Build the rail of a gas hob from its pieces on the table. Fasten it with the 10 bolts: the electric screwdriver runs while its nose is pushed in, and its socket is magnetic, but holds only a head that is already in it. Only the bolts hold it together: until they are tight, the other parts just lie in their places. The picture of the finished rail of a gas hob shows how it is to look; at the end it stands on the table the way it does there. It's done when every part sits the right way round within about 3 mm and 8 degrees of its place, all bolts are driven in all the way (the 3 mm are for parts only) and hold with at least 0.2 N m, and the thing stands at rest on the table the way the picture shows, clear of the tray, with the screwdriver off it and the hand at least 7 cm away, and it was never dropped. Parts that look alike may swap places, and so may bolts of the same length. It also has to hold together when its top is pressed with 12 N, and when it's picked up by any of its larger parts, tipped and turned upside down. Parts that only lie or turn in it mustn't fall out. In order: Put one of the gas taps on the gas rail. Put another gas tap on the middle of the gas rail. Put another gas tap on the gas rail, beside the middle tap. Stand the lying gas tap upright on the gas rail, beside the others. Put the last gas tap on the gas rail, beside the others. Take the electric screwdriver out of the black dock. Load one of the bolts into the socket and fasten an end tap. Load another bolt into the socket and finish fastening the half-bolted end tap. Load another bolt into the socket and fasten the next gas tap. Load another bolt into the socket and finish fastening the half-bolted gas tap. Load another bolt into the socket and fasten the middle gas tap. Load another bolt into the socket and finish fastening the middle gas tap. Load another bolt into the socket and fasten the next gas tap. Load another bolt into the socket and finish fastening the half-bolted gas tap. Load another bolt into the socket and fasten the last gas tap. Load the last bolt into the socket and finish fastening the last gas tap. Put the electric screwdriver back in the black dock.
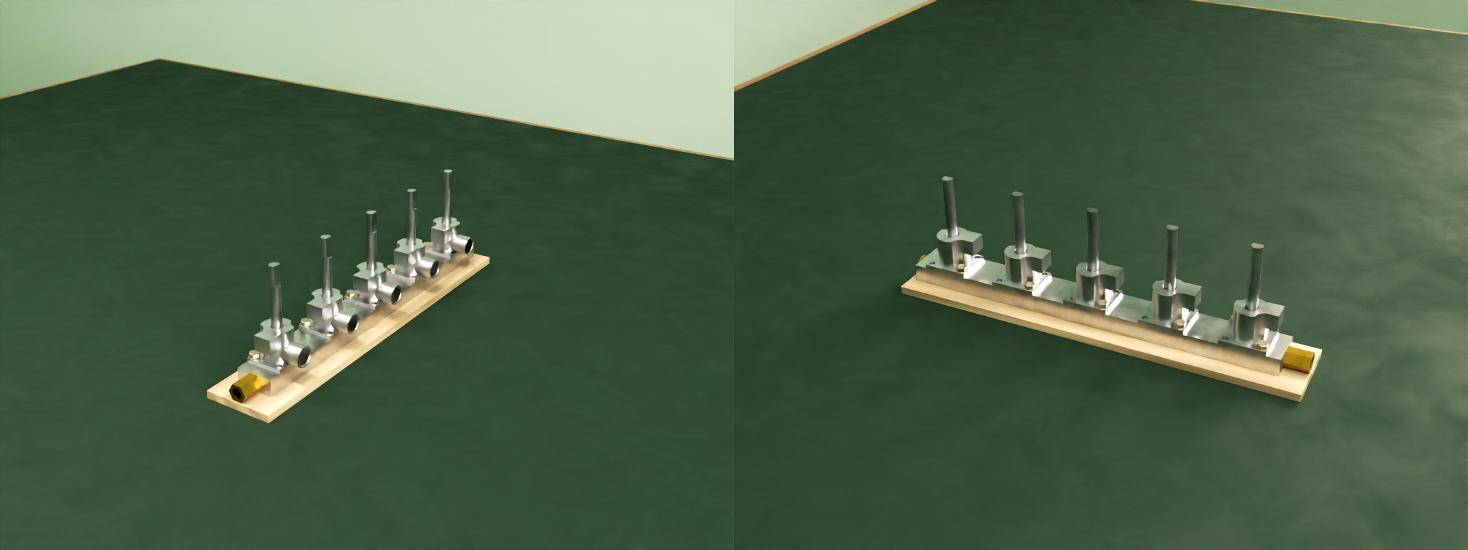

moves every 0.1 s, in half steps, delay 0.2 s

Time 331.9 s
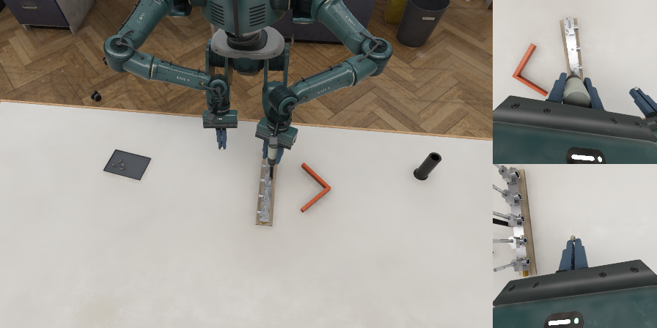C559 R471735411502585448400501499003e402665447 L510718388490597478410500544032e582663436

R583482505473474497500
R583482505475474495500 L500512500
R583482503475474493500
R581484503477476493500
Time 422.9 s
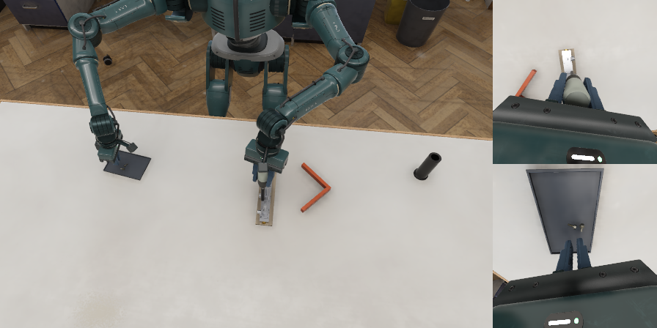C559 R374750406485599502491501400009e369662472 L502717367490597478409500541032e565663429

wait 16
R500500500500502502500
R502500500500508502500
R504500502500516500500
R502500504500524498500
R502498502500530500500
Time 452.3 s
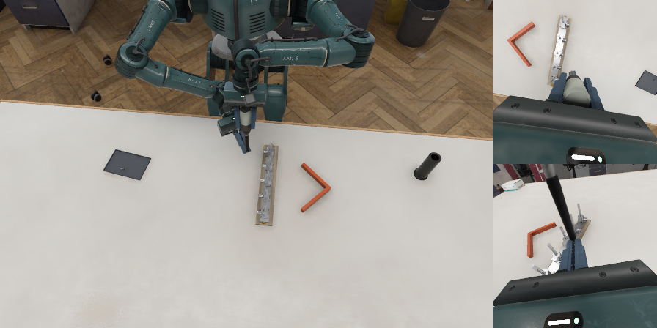C559 R491728401539537416409502459003e408668444 L490691399499597476400500505032e565650430

L502498502500464500500
L502498502500464500500
L502498502500464500500
L502498502500466500500
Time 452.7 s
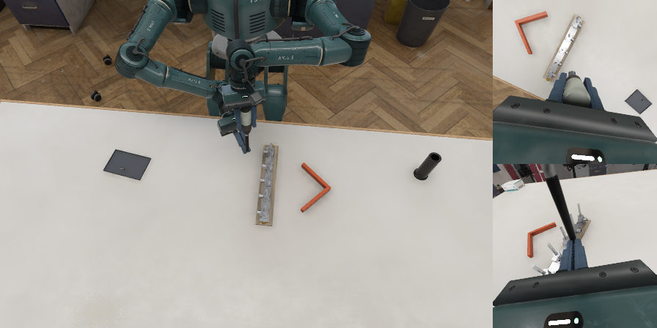C559 R491728401539537416409502459002e408668444 L491691399505597476403500477032e562648430

L500496502500480500500
hold
L500496500
hold
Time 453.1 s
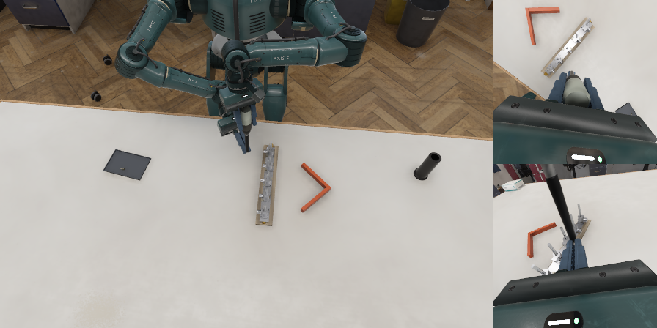C559 R491728401539537416409502458003e408668444 L491691398510597478409500459032e559648429

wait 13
R500502500500500500515
R500502500500500500507
hold
L500498502500498500500
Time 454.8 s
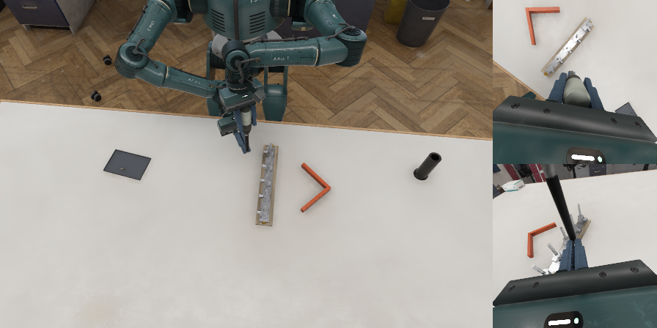C559 R491728401539537416409502459007e408668444 L491691398510597478409500459032e560648429

R496500504 L502496498
R486504518502498500500 L505486487500502500500
R469510526504494500500 L511482473500506500500
R448510518506490499500 L521494451500510500500
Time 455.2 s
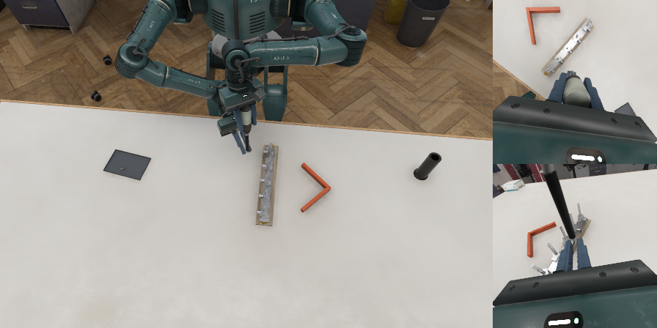C559 R490728402539537416409502459009e408668444 L492691398510597478409500458032e559647429

R430510506506488499500e412498542 L526508431500512500500
R421512499504486500500 L531514420500514500500
R417512497504484500500e405508565 L531514418498516500500
R417512495502484504500 L533514418498516500500e498510498
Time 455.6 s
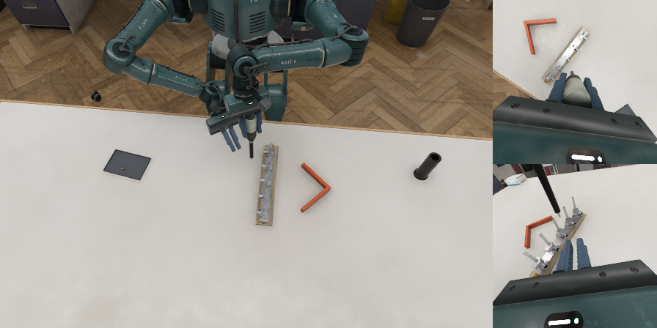C559 R480730405544540420412504453009e395668450 L496690388508597478407500464032e561648429

R417512495503484506500e427496567 L533512418500514500500
R419510495503482508500 L531514420500514500500
R417514497503482510500 L528524428498514498500
R417514497502480514500 L520536445498510498500
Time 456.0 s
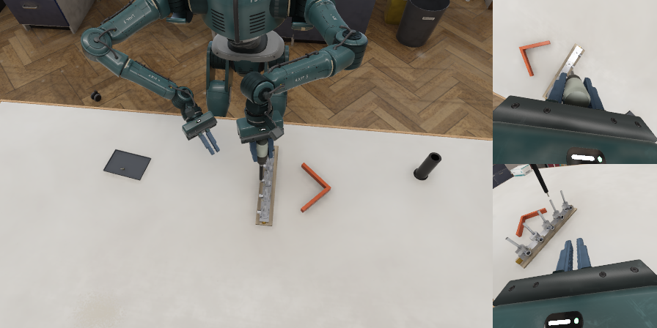C559 R462732404553542427418503443009e376667464 L503693370505597477403499475032e560650429

R417514497504480518500 L512548464498506500500
R417512497506480519500 L504554485
R417512499506478521500 L502552498500502500500
R418514501509478523500 L498540502
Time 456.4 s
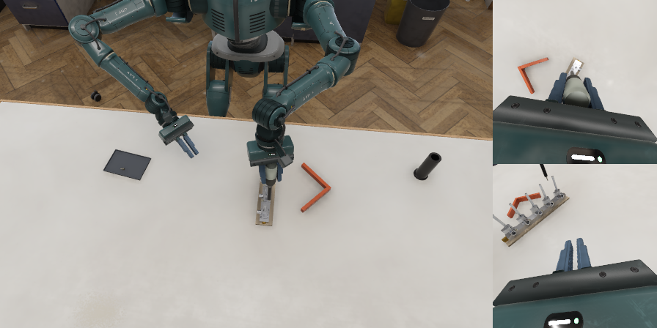C559 R444735403559549436427497431009e366665476 L508701358504597476402500483032e557655428

R417516499511480525500 L498530502
R424516501513480527500e497480506 L500514502
R428514500513482527500
R430514502515484526500e502490498
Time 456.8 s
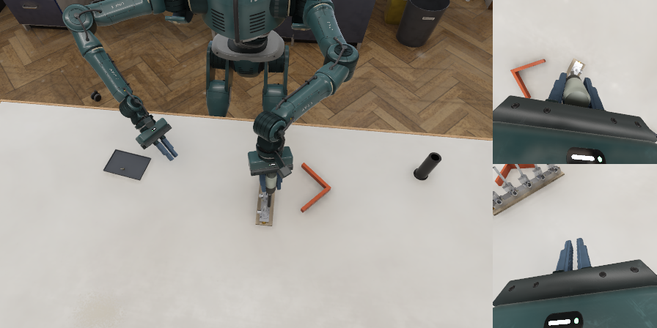C559 R426738402558563449441490420009e363660482 L508710357504597476401500484032e557660427

R434512502517486528500e503494494
R437510499517488528500
R442510501517488528500e510494483
R442512503519490528500e510500483 Le498498500
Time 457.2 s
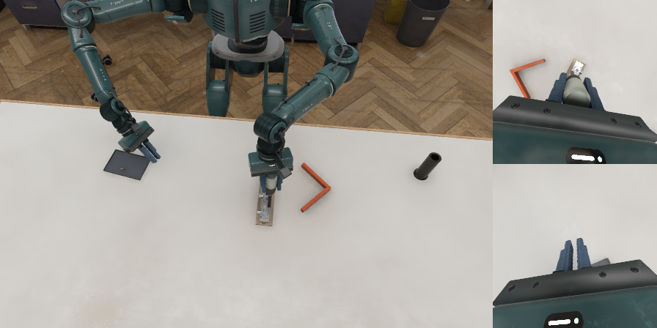C559 R411741402550579464454489412009e362658483 L508711358504597476401500484032e558660427

R442510501520492530500e510500481
R446506500518494530500 Le498494500
R448508502518494530500
R450508502518496530500e515502476 L500502500
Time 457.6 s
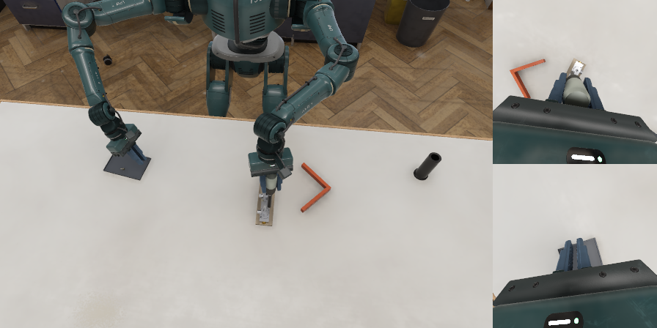C559 R397743402531593481464493407009e365658478 L508710357504597476401500483032e557659427

R450504500518498530500
R450508502518500530500e517508472
R452508502518500530500e517514476 Le500502500
R454510503516502530500
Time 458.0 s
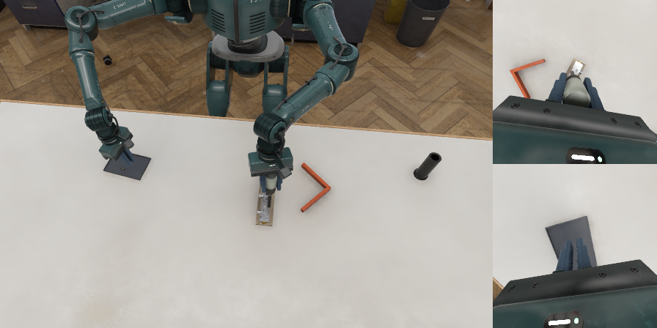C559 R387745402512599493467497406009e368658473 L508711358504597476401500483032e557659427

R460512501513504527500
R474514499508504519500
R486522502503502512500
R494516501
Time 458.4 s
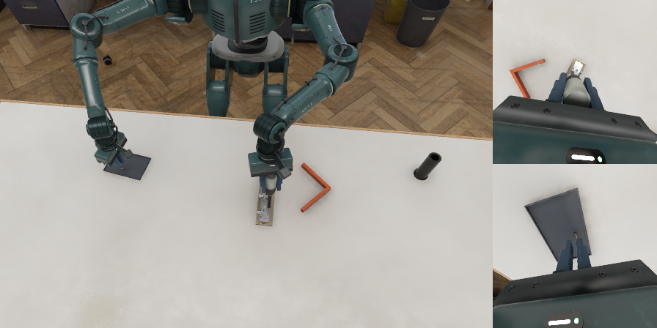C559 R378747402491599505466501406009e373660468 L508711357504597476401500484032e557659427

hold
hold
hold
hold
hold
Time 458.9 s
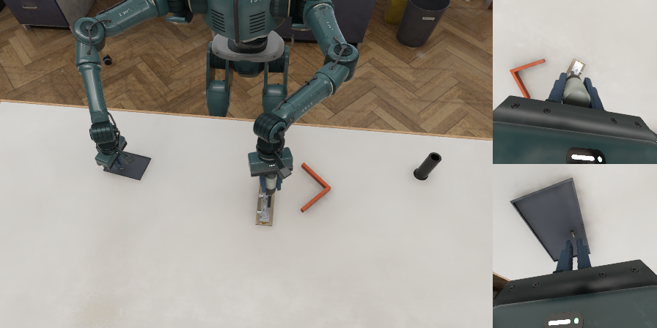C559 R376750402485599506465501406009e374661466 L508711358504597476401500483032e557659427

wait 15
R500502500 L500500500
R500512500500496500500 L500504500
R502522502500494500500 L500510500
R502524502500494500500 L498512500
R500518500 L498510500
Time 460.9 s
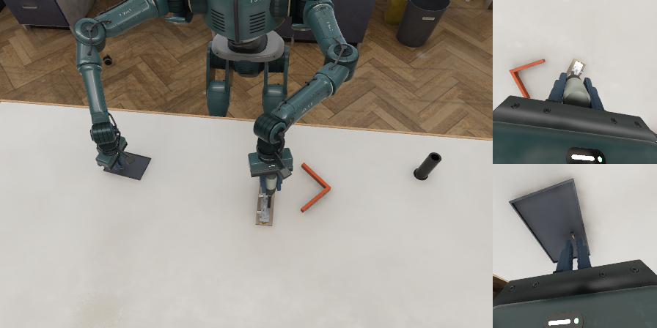C559 R376752402486599506467501406009e374662465 L508712357504597476401500483032e557660427

R498508500 L498508500
R500502500500500500491 L498508498
L500506498
L500504498
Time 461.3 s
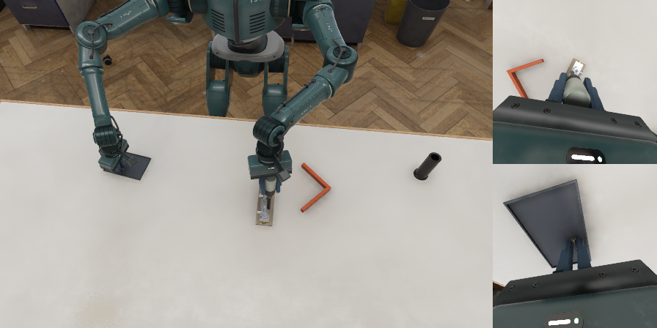C559 R376755402485599506469501405009e375664465 L507714357504597476401500483032e557661427

L502502500
L502500502
L502498504
hold
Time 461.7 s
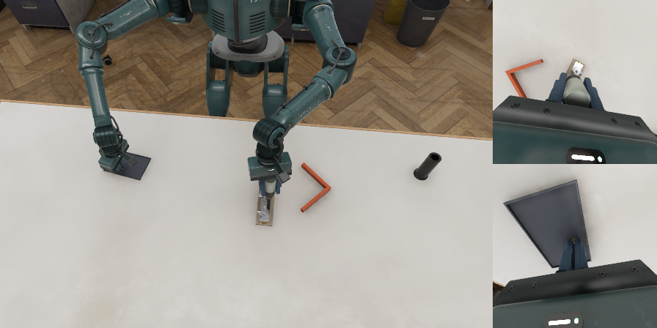C559 R376755402485599506469501405003e375664465 L508716357504597476401500484032e557662427

L498498502
L496498500
hold
L498498498
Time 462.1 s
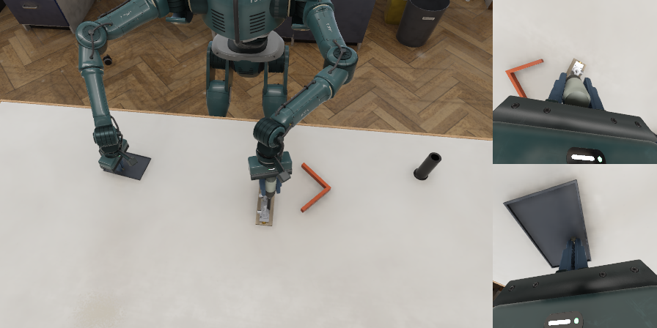C559 R376755402485599506469501405003e375664465 L508716357504597476401500483032e557662427

L500502498
L502504500
hold
hold
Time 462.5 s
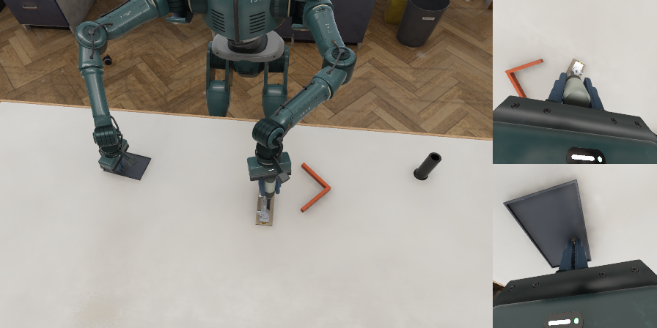C559 R376755402485599506469501405003e375664465 L507716357504597476401500484032e556662427

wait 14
R500496500 L500500500
R504480500500500498500 L498506500
R516464498499500494500 L498512502
R550466494496500486500 L500512500
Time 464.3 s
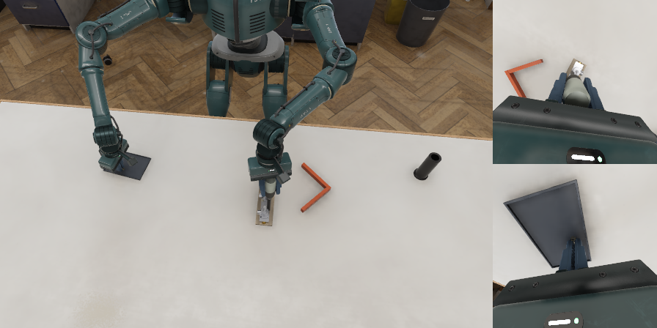C559 R376755402485599506469501405003e375664465 L507716357504597476401500483032e557662427

R581478489494502479500 L500514500
R595484485491500475500 L500514500
R599486485491500473500 L500512500
R601486484491500471500
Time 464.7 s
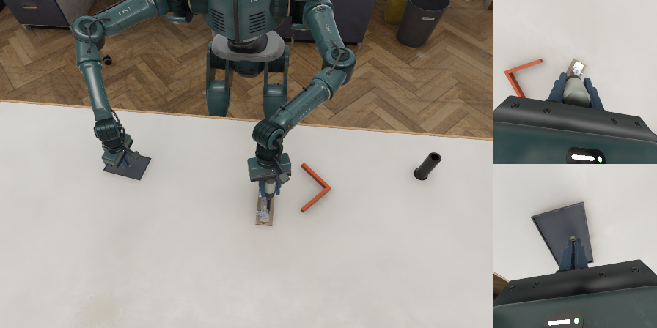C559 R389748401497600502469501405003e374661466 L507718357504597476401500483032e556663427

R603486482491500471500
R603486482491500471500 L500512500
R601484484491500473500
R601484484491500473500
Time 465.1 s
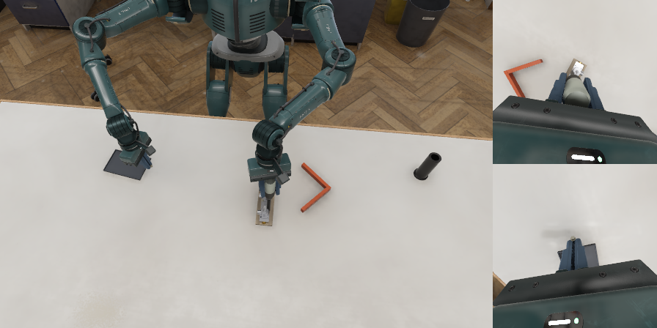C559 R408745398516599496469501405003e374662466 L507718357504597476401500483032e556663427

R601484484491500471500e513510486 L500512500
R601484482491500471500
R599484483491500473500
R601484484491500473500
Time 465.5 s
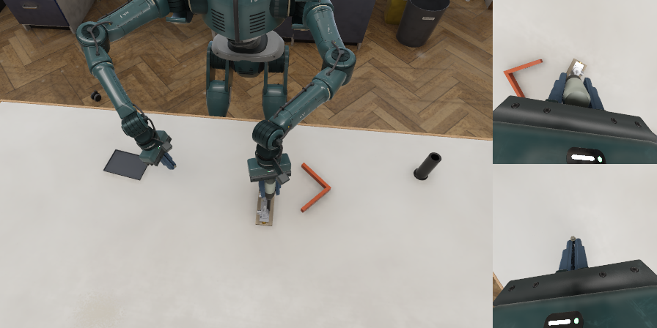C559 R430741395536593489469501405003e377664463 L507718357504597476401500483032e556663427

R601484484491500471500
R599484485491500471500 L500512500
R597482483489500473500
R599482483489500473500
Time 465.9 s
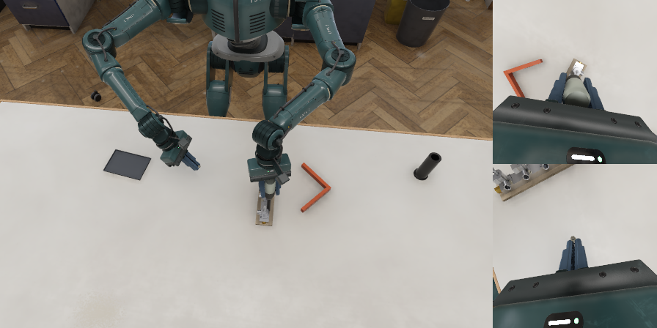C559 R452737392554582483469501405003e381669459 L507718357504597476401500483032e556663427

R601482482491500471500e536530480
R599482483491500471500 L500512500
R597482485491500473500
R597482485491500473500
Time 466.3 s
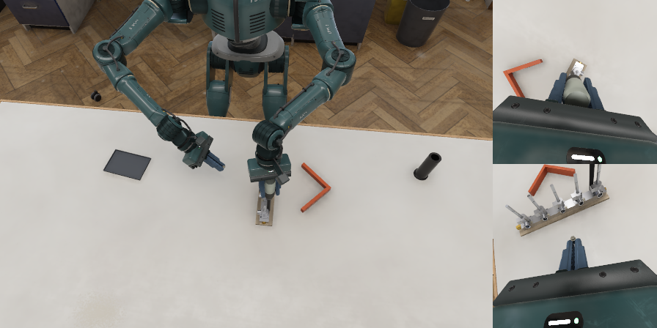C559 R474733388570567478469501405003e388675455 L507718357504597476401500483032e556663427

R597480485491500473500 L500512500
R595482487491500473500
R585486488491500475500
R559498491494502483500 L500512500
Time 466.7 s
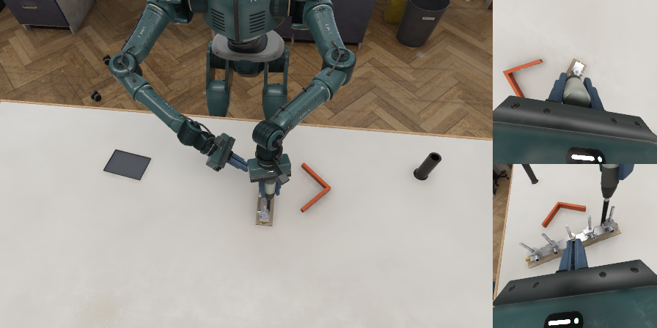C559 R495729385583550474470501405003e398685451 L507719357504597476401500483032e556663427

R532510494497502490500
R512516497498500496500
R502516498
R500512500
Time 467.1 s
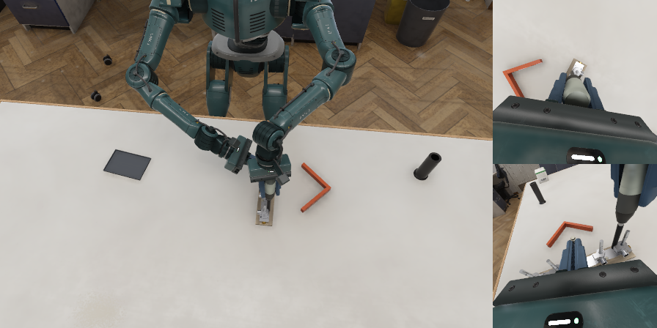C559 R508728384588537472469501405003e408694451 L507719357504597476401500483032e557663427

R500508500
R500508500
hold
R500506498 L500512500
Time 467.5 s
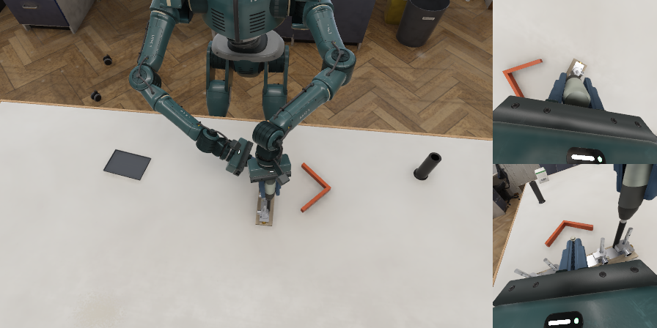C559 R508731384589536471469500405003e409696452 L507719357504597476401500483032e556663427

hold
hold
L500510500
L500504500
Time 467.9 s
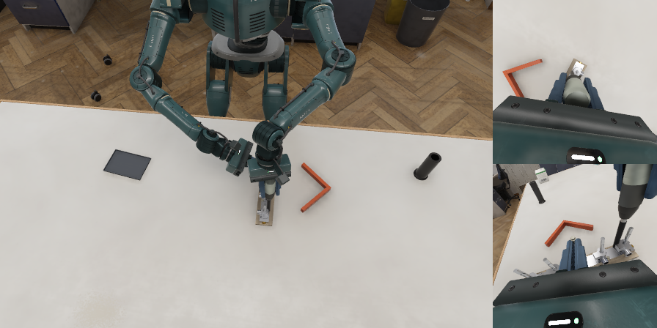C559 R509731384589536471469500405003e409697452 L507719357504597476401500483032e557664427

L500498500
L500500500
L500502500
hold
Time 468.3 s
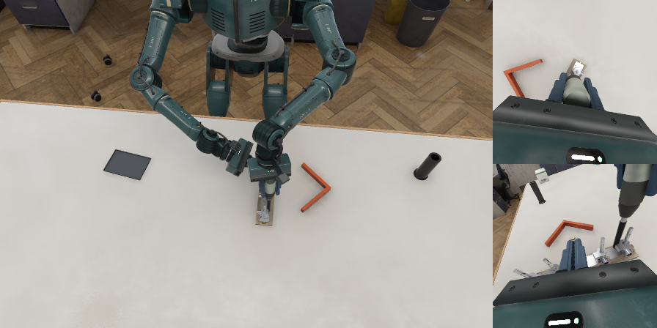C559 R509731384589536471469500405003e409697452 L507718357504597476401500483032e557663427

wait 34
L500498500
L500492500
L500480498
L500466500
L500456500
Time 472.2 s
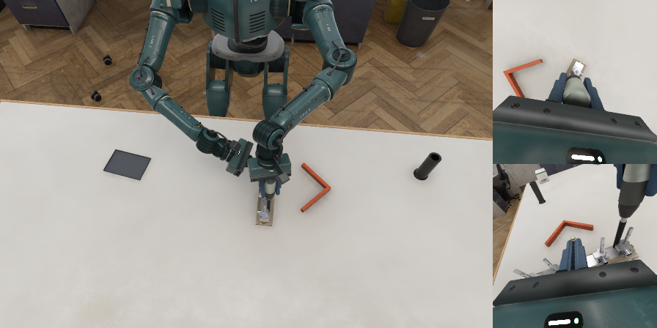C559 R509731383589536472469500405003e409697452 L507718357504597475401500483032e557663427

L500454500
R498496500 L498440502
R494484501 L496422502
R476478503 L488420519e498456504
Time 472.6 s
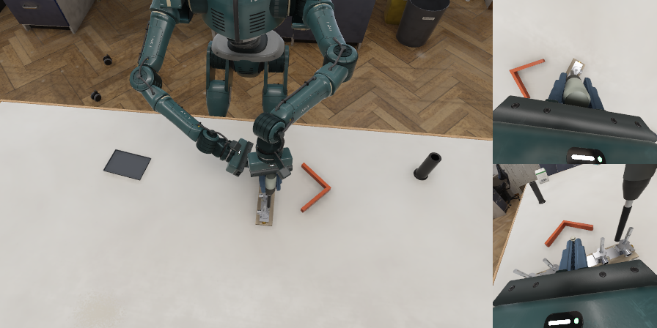C559 R509731383589536471469500405003e409696452 L507708357504597476401500483032e557658427

R453486507 L473434545
R437496509 L461452565
R437498509 L452464576
R448498506502500498500 L453474580
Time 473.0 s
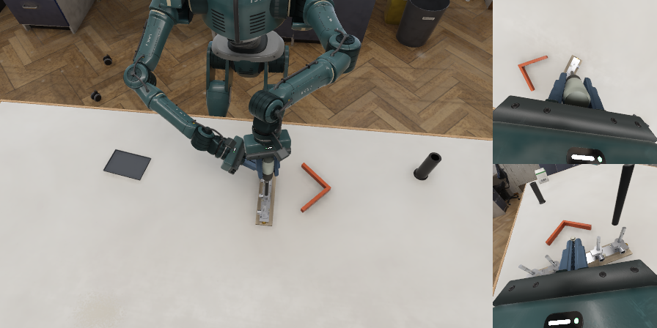C559 R503728384588537471469500405003e404694453 L504694362504597476401500484032e557651428

R462500504 L454476576
R478500503 L463486561e496484500
L474500539
L488508519
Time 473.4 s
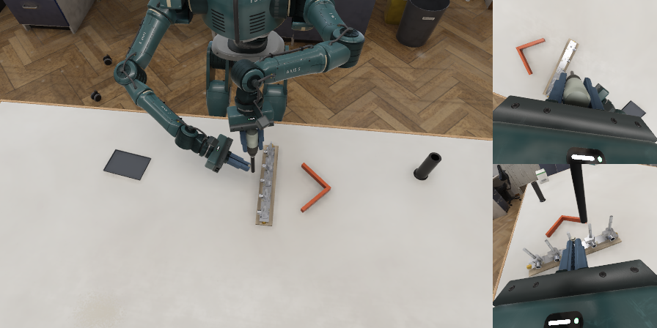C559 R491728385589536471469501405003e395695458 L493687380504597476401500484032e558647429

hold
R500500500 L498500502
hold
hold
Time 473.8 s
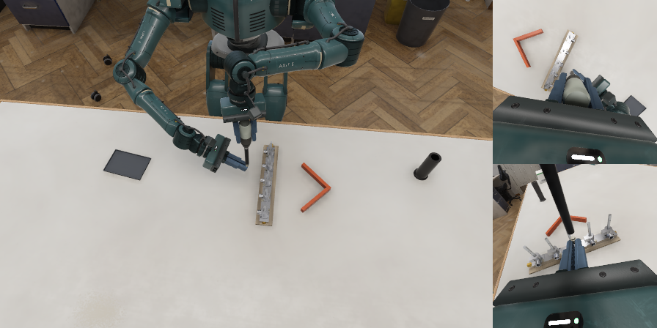C559 R491728385589536472469501405003e395695458 L491688384504597476401500484032e557647429

hold
hold
L500498500
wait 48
L500500500
L500508500
L500512500
R500498500 L500512500
